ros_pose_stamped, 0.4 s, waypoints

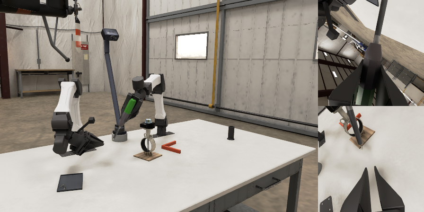R 328 -285 120, 15 82 -55, 90 -34 -28, 14. L 386 -194 239, 54 -77 -35, 62 64 -46, 30. Camera 1438 -815 511, -77 61 -17, 62 79 2
right_pose: {position: {x: 0.3278, y: -0.2847, z: 0.1200}, orientation: {x: -0.760, y: -0.443, z: -0.308, w: 0.363}}
right_gripper: {position: 0.0144}
left_pose: {position: {x: 0.3859, y: -0.1941, z: 0.2387}, orientation: {x: 0.183, y: 0.800, z: -0.385, w: 0.423}}
left_gripper: {position: 0.0303}

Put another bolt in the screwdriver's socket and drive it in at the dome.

right_pose: {position: {x: 0.3341, y: -0.2779, z: 0.1329}, orientation: {x: -0.711, y: -0.525, z: -0.333, w: 0.328}}
right_gripper: {position: 0.0147}
left_pose: {position: {x: 0.3805, y: -0.1318, z: 0.3181}, orientation: {x: 0.251, y: 0.761, z: -0.359, w: 0.478}}
left_gripper: {position: 0.0203}
